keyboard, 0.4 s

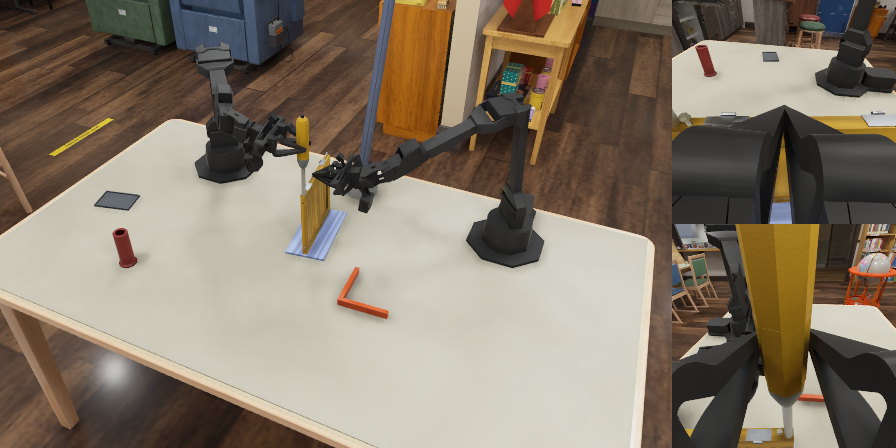R -75 737 1243, 94 20 -28, -28 -2 -96, 32. L -48 870 1317, -88 31 35, 37 0 93, 0. Camera 1843, 0 62 79, 100 0 0

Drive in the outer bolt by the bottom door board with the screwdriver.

R> x4
